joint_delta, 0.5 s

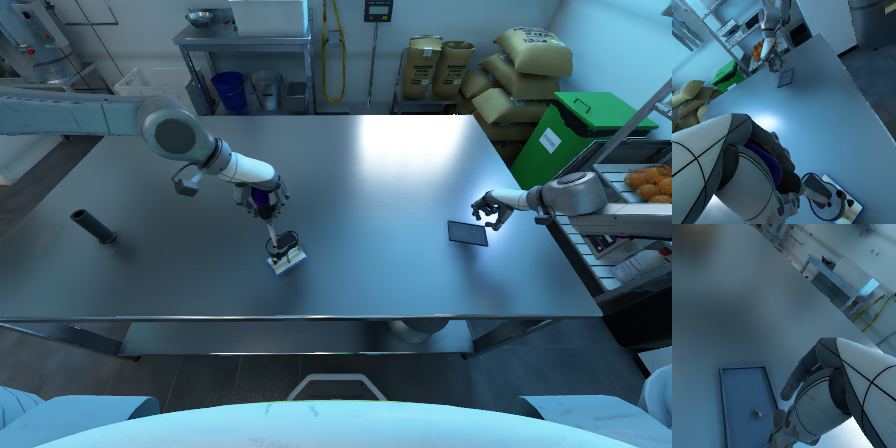R joints 61 82 -106 87 -11 18 95, 596 -444 49, -1 6 -100, 81 59 2, 4, tips 17 36 122, 19 65 123, 7 47 80, -11 43 71. L joints 87 75 -94 116 -76 39 160, 494 158 219, 0 9 -100, -34 94 9, 21, tips 16 -33 132, 26 -70 134, 8 -70 133, -11 -46 60. Torso joints 710. Base. Head 0 52. Camera 131 -1 641, 61 0 -79, 0 -100 0

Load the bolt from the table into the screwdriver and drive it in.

R500500500500500500500499t500501500i500500500m500500500r500500500 L500500500502501500501485t491469487i497515495m499512494r500500500 B500500500
